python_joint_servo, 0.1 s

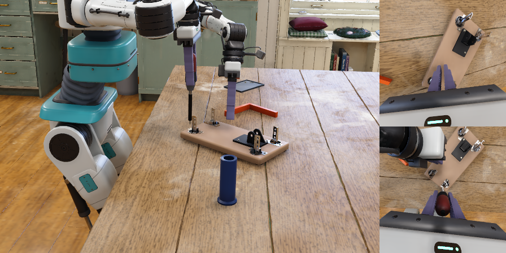R joints 92 44 -84 129 -88 95 90, 347 -147 186, 6 -1 -100, -9 -100 0, 33. L joints 73 1 -84 72 -101 74 -112, 469 -124 65, -1 -31 -95, -1 -95 31, 9. Torso joints 343. Base. Camera 485 -1640 619, -9 93 -36, 100 10 1
right.servo_j([1.608, 0.766, -1.471, 2.249, -1.532, 1.654, 1.573])
right.gripper.move(0.033)
left.servo_j([1.271, 0.023, -1.459, 1.249, -1.765, 1.284, -1.959])
left.gripper.move(0.009)
torso.move(0.343)
base.move(0.000, 0.000, 0.000)

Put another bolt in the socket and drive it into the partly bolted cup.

right.servo_j([1.593, 0.768, -1.480, 2.254, -1.553, 1.644, 1.576])
right.gripper.move(0.000)
left.servo_j([1.240, 0.024, -1.476, 1.234, -1.784, 1.249, -1.968])
left.gripper.move(0.010)
